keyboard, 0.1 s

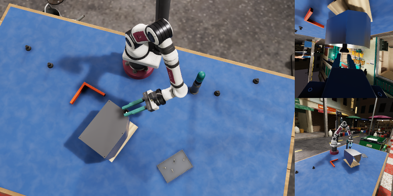R -102 1086 285, -90 34 -28, 29 -1 -96, 20. Camera 1307, -1 95 30, 100 1 0

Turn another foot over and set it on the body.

> d3 r5 s1 e1 l1
